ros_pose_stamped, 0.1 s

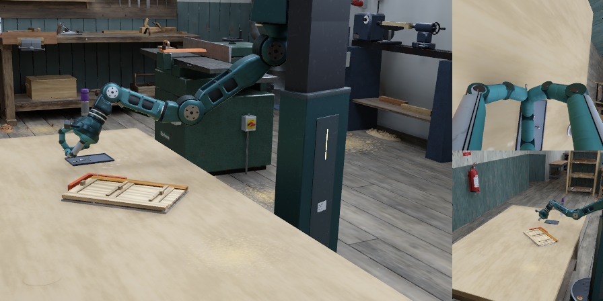R 439 578 66, 62 34 -71, 75 -52 41, 1, tips 0 -9 135, 8 5 134, -7 4 134. Base. Camera -1281 1561 593, 68 -68 -26, -70 -71 3
pose: {position: {x: 0.4387, y: 0.5777, z: 0.0656}, orientation: {x: 0.784, y: 0.488, z: 0.383, w: 0.021}}
gripper: {position: 0.0015}
thumb: {thumb_x: 0.0000, thumb_y: -0.0095, thumb_z: 0.1355}
index: {index_x: 0.0079, index_y: 0.0046, index_z: 0.1345}
middle: {middle_x: -0.0073, middle_y: 0.0042, middle_z: 0.1342}
base: {forward: 0.0000, left: 0.0000, turn_left: 0.000}

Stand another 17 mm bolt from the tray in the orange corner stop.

pose: {position: {x: 0.4240, y: 0.5711, z: 0.0645}, orientation: {x: 0.834, y: 0.440, z: 0.332, w: 0.011}}
gripper: {position: 0.0000}
thumb: {thumb_x: 0.0000, thumb_y: -0.0071, thumb_z: 0.1336}
index: {index_x: 0.0029, index_y: 0.0026, index_z: 0.1306}
middle: {middle_x: -0.0063, middle_y: 0.0032, middle_z: 0.1338}
